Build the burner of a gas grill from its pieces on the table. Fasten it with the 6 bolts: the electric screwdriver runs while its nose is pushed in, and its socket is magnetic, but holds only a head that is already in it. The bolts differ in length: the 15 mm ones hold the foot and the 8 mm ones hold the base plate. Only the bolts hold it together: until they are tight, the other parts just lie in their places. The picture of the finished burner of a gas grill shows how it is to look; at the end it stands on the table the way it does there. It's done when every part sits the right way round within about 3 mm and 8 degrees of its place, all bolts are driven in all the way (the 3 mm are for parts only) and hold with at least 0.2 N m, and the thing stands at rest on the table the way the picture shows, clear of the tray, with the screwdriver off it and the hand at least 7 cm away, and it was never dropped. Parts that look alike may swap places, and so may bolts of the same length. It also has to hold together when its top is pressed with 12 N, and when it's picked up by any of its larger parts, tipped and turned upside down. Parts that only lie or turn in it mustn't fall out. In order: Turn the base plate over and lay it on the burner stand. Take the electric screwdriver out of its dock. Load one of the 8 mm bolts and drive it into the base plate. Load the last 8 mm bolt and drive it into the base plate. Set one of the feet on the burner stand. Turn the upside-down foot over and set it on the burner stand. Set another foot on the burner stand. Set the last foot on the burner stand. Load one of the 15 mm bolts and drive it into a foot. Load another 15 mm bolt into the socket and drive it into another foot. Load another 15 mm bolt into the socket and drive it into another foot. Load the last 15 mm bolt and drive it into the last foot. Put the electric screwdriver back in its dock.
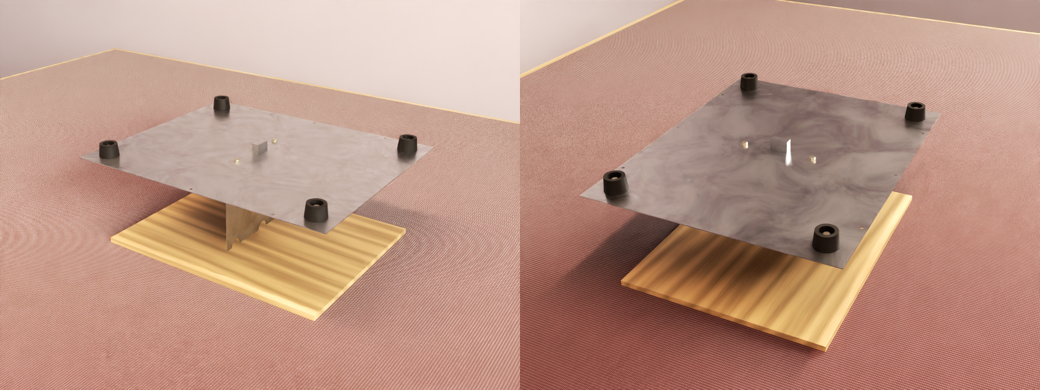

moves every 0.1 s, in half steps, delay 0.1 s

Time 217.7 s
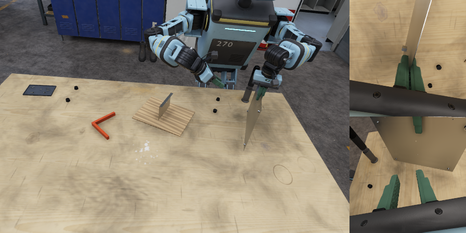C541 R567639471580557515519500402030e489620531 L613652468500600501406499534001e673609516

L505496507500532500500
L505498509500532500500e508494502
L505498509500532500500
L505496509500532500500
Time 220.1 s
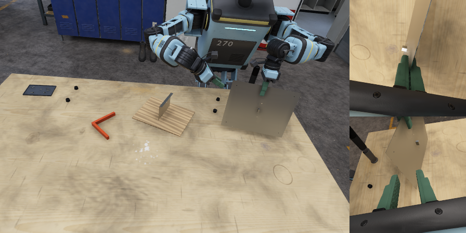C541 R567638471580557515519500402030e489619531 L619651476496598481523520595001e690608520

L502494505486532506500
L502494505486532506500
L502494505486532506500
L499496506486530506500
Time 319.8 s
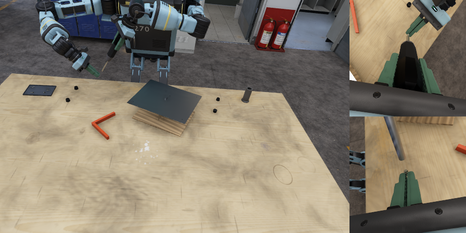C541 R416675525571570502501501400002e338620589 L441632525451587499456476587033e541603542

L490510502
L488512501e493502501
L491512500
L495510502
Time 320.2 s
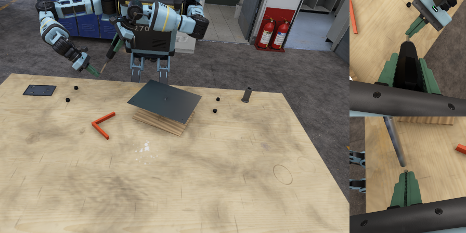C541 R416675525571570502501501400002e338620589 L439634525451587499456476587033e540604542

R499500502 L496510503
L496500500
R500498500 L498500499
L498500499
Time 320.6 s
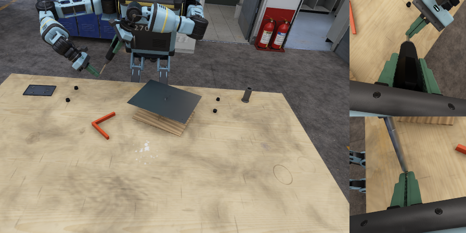C541 R416675525571570502501501400002e338620589 L438636525451587499456476587033e539605542

L500500500502500501500
L500500500508488502500
L500502500513476502500
L500500500517470502500
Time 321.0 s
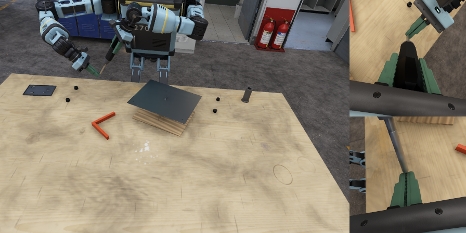C541 R416675525571570502501501400002e338620589 L438637525451587500449472581033e539605542

L500500500518468500500
L500500500518468500500e500492500
L500500500517470502500
L500500500517470502500
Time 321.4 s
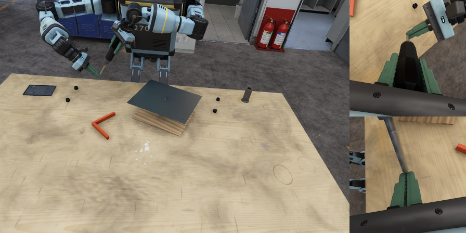C541 R416676525571570502501501400002e338620588 L438637525451587500434463565033e539605542

L499500502518468500500
L499500502518468500500
L500500500517470502500
L500500500517470502500
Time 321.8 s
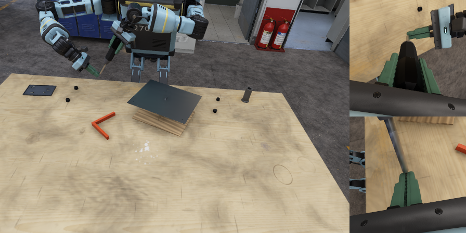C541 R416675525571570502501501400002e338620589 L438637525450587500421455543033e539604542

L500500500518468500500
L499500502518468500500e499492502
L500498500517470502500
L500498500517470502500
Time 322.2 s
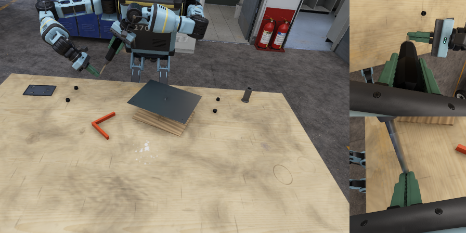C541 R416675525571570501502501400001e338619588 L438637525450587499414450514033e540603542

L500500500518470500500
L500496500511480501500
hold
hold
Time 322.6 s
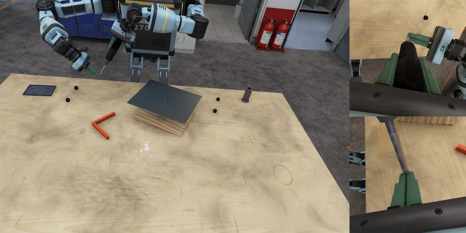C541 R416675525571570502501501400001e338619588 L438637525450586500414450497033e540604542

L500498500
hold
hold
hold
hold
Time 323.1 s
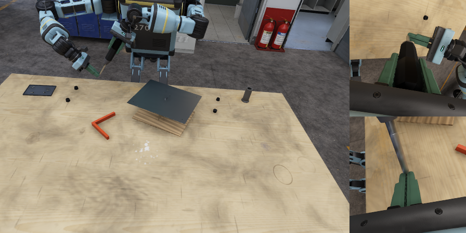C541 R416675525571570502501501400001e338619589 L438637525450586500414450497033e540604542

hold
hold
hold
hold
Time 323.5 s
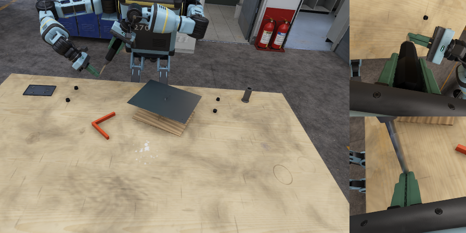C541 R416675525571570502501501400001e338619589 L438637525450586500414450497033e540604542

hold
hold
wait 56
R500502500500500500515
R500502500500500500508
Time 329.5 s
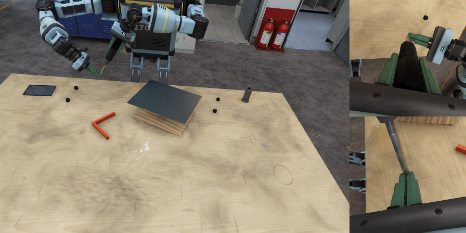C541 R416675525571570502501501400003e338619588 L438637525450586500414450497033e540604542

hold
R497496501 L504494502
R493494501 L506488501
R482490500501502503500 L515482496500502500500
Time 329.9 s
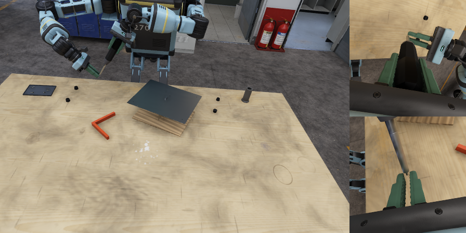C541 R416675525571570502501501400009e338619589 L438637525450587499414450497033e540604542

R467490499502502505500 L525478490499504497500
R450496498502504510500 L539476479499506493500
R435506497501506516500 L552478470498508490500
R420518499503510521500 L561482461496512489500e525482503
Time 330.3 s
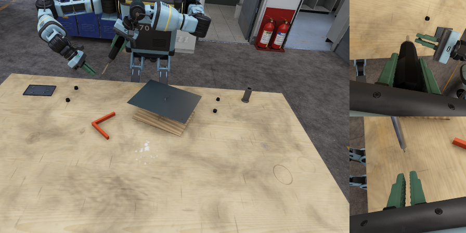C541 R409674525568573501500502400009e337618591 L444633523452588501412452500033e542602542

R410528498505512527500 L568486455495514487500
R405534498507512528500 L569490454496514485500
R405536498506512529500 L567492453496516485500
R404536496504512529500 L567490453496516485500
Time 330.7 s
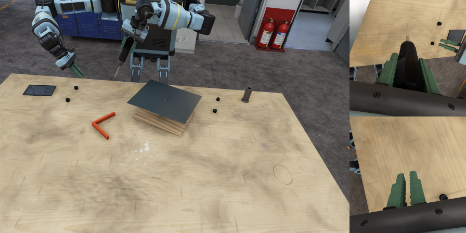C541 R388680524552585498490504401009e335616597 L460630513463593503408463511033e548598543

R404536496504512529500 L567490453496516485500
R406536496504512529500 L569492454496514485500
R404538496506512529500 L569494454496514485500
R404538496506512529500 L568496455496516485500e507484504
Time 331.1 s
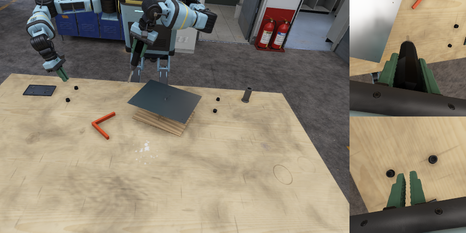C541 R370687523535594497481504402009e334616598 L473629504473596504406473522033e549596543

R404538496504512529500e501500494 L568496457496516485500
R406536496504512529500 L568494460494514484500
R412528493502512528500 L567486459494516486500
R428542501505510522500 L568504460496516485500
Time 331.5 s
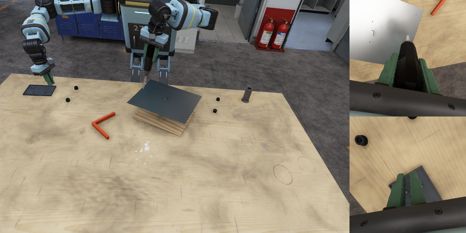C541 R349694522515599498471502404009e335617596 L487628494485599504407485533033e550593544

R445538498503508517500 L566500461496514485500
R467534499501504512500 L556502467495512487500
R485526499501502507500 L545508475496510489500
R495518502 L530514484499508493500
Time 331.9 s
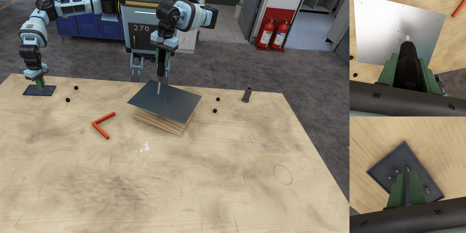C541 R336703521501600500466500406009e336619593 L502629485497600502410497544033e550593544

R500512500 L516516490500504496500
R500506500 L506514496499502497500
L503510499
hold
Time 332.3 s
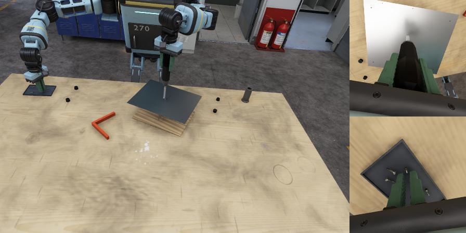C541 R336706521500600500465500406009e336620592 L506633483500600501412500547033e551594544

hold
hold
hold
hold
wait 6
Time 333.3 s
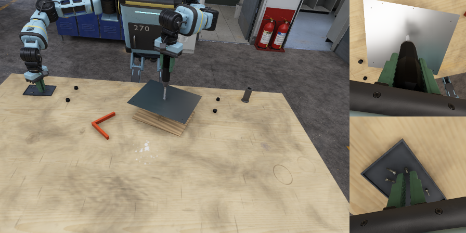C541 R336705521500600500465500406009e336620592 L506634483500600501412500547033e551594544

hold
hold
hold
hold
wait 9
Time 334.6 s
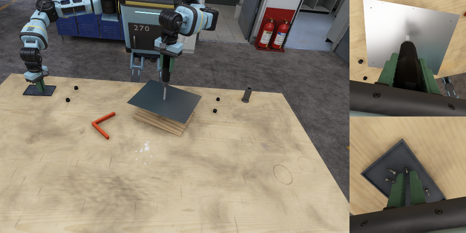C541 R336706521500600500465500406009e336620592 L506634483500600501412500547033e551594544

hold
hold
hold
hold
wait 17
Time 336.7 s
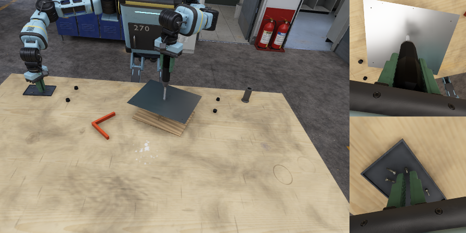C541 R336706521500600500465500406009e336620592 L506634483500600501412500547033e551594544

hold
hold
hold
hold
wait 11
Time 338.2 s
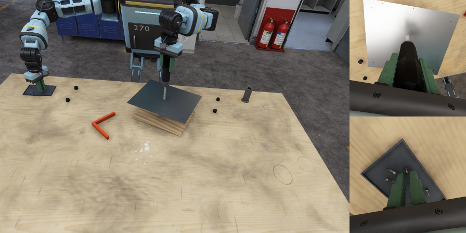C541 R336706521500600500465500406009e336620592 L506634483500600501412500547033e551594544

hold
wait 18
R500504500 L500506500
R500510500 L500516500
R499512502 L501518498
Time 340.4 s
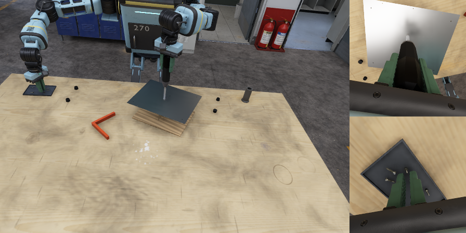C541 R336706521500600500465500406009e337620592 L506635483500600501412500547033e551595544

R499508502 L501510498
R500506500 L500506500
R500504500498500499491 L499504502
R500502500 L499504502
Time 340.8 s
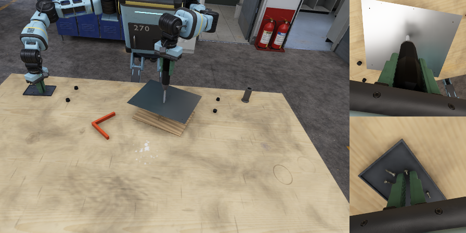C541 R336708522500600500465500406009e337621592 L506638483500600501412500547033e551597544

R500500500500500500500
hold
R500500500 L500498500
L500500500
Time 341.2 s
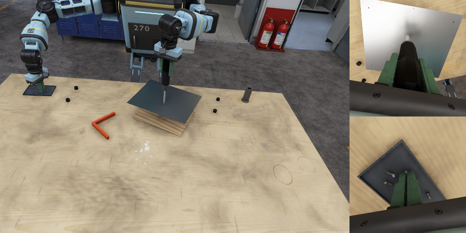C541 R336708521500600500465500406002e337621592 L506639483500600501412500547033e552597544

hold
L499500502
hold
hold
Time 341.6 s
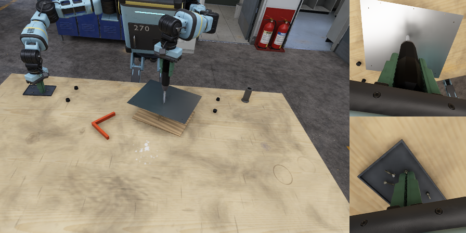C541 R336708521500600500465500406002e337621592 L506639483500600501412500547033e552597543

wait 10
L499498502
L499500502
hold
L500500500
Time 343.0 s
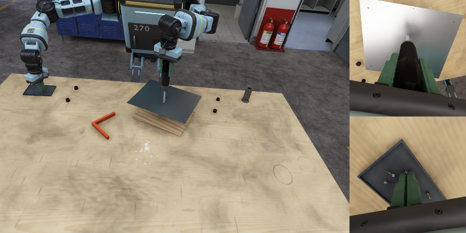C541 R336708521500600500465500406002e337621592 L506639483500600501412500547033e552598543

L500500500
hold
L499498502
L499500502
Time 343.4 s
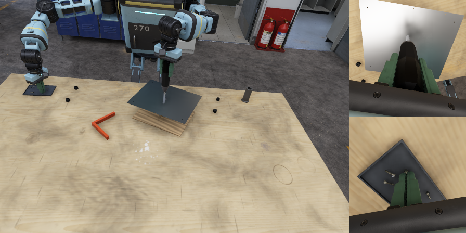C541 R336708521500600500465500406002e337621592 L506640483500600501412500547033e552598543

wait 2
L500502500
L500504500
L500506500
L500508500
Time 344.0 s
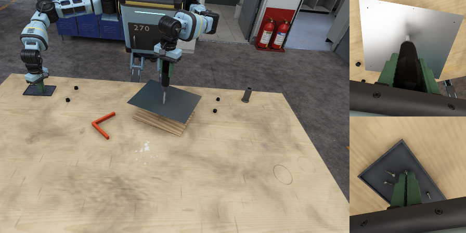C541 R336708522500600500465500406002e337621592 L506640483500600501412500547033e552598543

hold
hold
hold
L501506503
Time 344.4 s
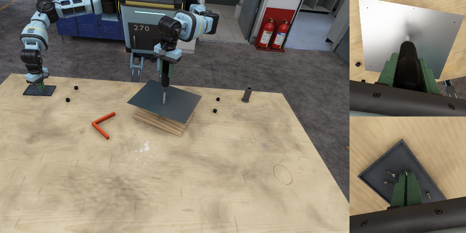C541 R336708522500600500465500406002e337621592 L506641483500600501412500547033e552598543

L499506502
hold
L498504499
hold
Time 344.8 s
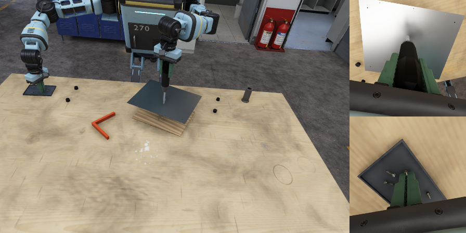C541 R336708522500600500465500406002e337621592 L506641484500600501412500547033e552598543

L501506498
hold
hold
L502504501
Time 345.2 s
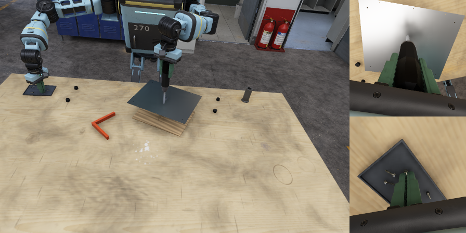C541 R336708522500600500465500406002e337621592 L506641483500600501412500547033e552598543

hold
L499506502
hold
hold
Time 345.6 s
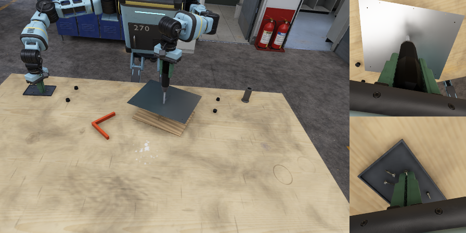C541 R336708522500600500465500406002e337621592 L506641484500600501412500547033e553599543

hold
L501506498
hold
hold
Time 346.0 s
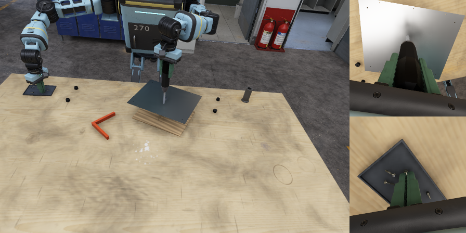C541 R336708522500600500465500406002e337621592 L506641483500600501412500547033e552599543

hold
hold
hold
L500506500
